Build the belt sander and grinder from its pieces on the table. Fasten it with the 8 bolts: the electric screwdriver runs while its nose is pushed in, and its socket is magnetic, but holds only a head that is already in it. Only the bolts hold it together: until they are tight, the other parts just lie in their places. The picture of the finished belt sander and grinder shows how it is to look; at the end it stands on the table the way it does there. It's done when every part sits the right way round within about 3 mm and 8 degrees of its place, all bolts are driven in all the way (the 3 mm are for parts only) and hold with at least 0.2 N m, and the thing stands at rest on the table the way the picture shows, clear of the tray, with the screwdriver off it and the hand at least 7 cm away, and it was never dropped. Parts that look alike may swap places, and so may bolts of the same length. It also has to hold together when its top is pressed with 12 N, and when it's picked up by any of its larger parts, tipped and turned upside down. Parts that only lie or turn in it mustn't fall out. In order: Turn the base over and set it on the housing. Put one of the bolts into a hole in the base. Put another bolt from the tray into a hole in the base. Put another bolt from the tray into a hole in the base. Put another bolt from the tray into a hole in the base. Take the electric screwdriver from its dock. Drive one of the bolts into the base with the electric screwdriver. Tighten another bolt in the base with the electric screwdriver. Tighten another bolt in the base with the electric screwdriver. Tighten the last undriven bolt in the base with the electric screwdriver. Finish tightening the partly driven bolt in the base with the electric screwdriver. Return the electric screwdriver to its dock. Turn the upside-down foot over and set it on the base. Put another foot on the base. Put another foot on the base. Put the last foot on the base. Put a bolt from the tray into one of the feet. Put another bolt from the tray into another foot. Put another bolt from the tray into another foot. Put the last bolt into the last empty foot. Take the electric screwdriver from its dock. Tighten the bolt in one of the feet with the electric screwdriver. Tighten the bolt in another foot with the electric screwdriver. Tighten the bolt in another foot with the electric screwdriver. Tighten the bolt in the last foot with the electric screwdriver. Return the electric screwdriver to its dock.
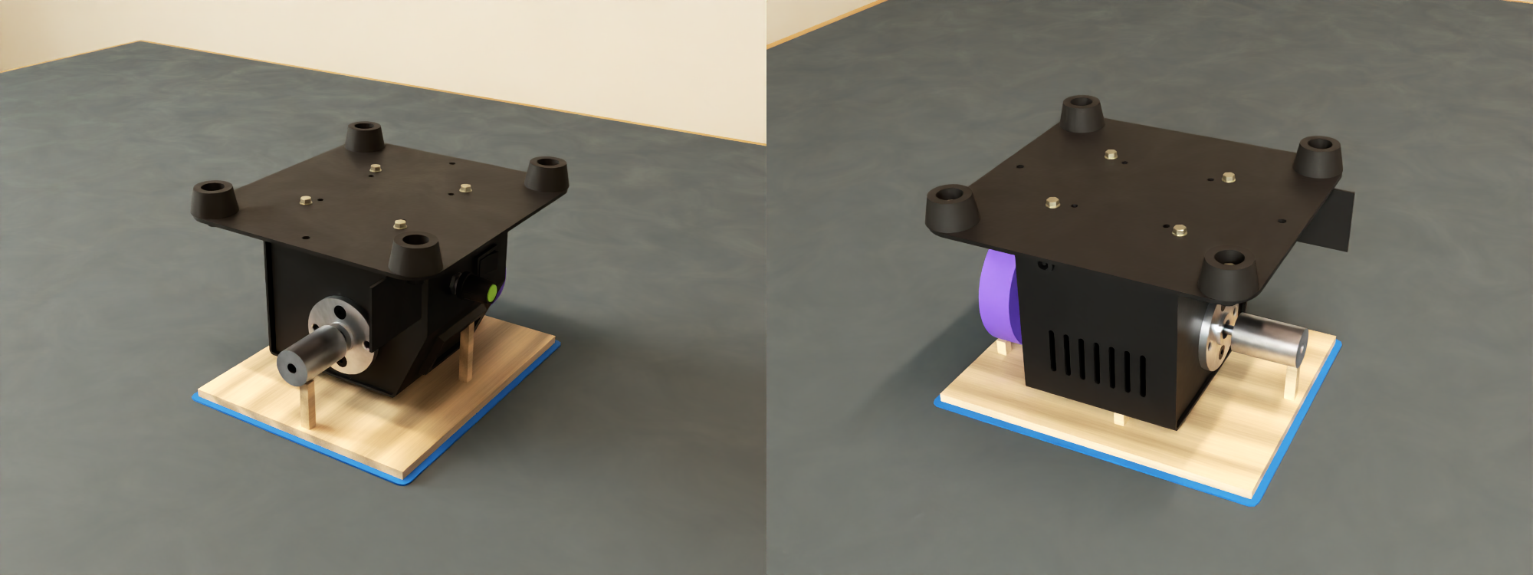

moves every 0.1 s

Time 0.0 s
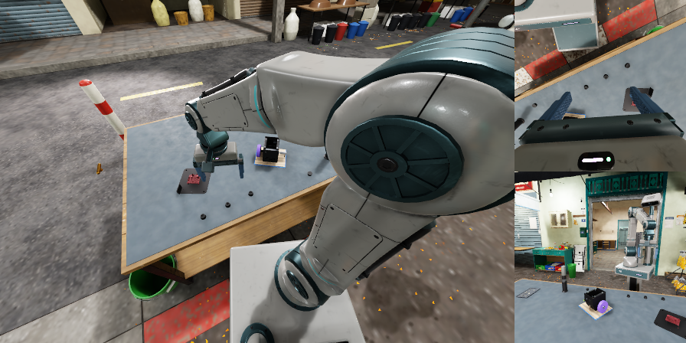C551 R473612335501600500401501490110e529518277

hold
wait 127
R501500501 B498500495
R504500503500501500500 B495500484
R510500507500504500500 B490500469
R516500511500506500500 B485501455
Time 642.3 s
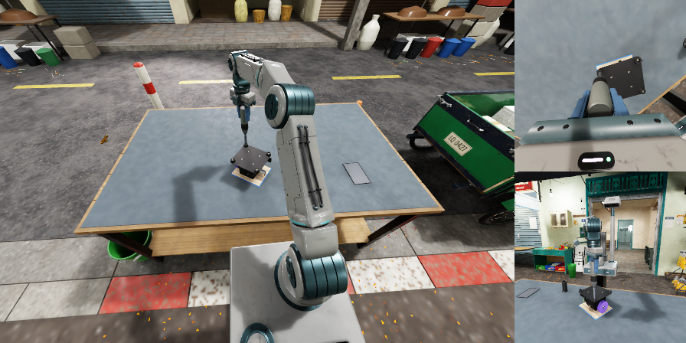C551 R485619426499600500574501433036e519555345

hold
hold
hold
hold
hold
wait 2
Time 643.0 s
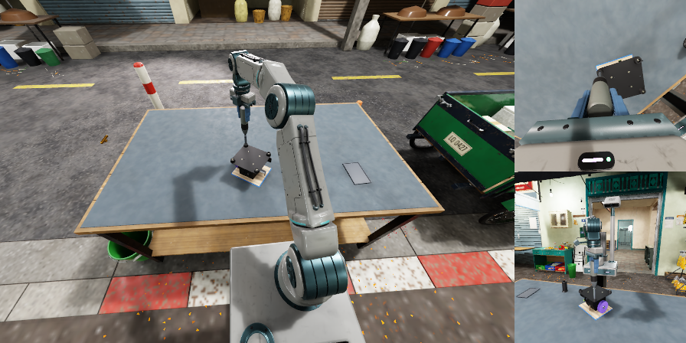C551 R485619425499600500574501433036e519555345

R500501500
R500502500
hold
R500503500
hold
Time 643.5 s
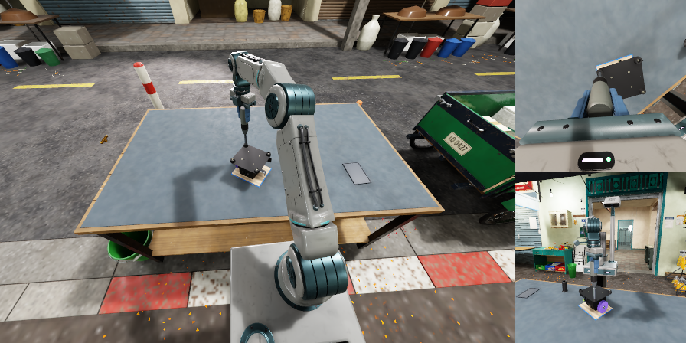C551 R485619425499600500574501433036e519555345

R500503500
hold
R500503500
R500503500
R500503499
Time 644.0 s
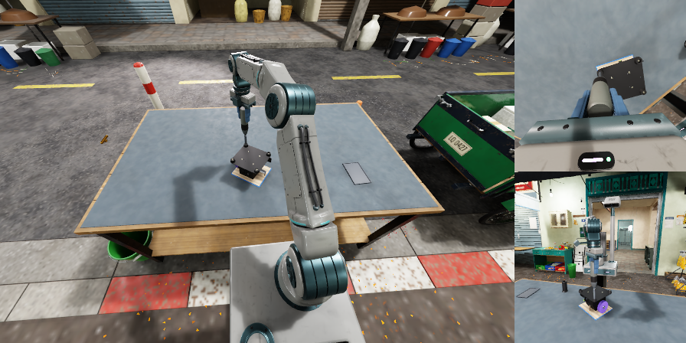C551 R485620426499600501574501433036e520555345

hold
hold
hold
hold
hold
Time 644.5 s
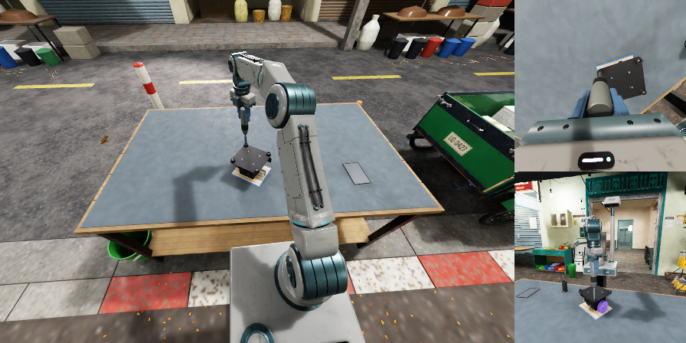C551 R485620426499600501574501433036e520555345

hold
hold
hold
hold
hold
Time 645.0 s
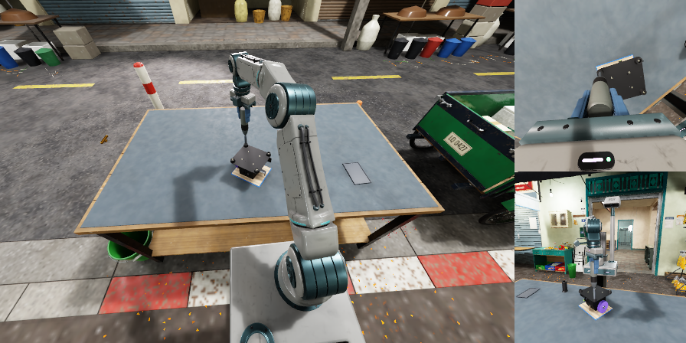C551 R485620425499600501574501433036e520555345

R500504500
hold
R500504500
R500504500
hold
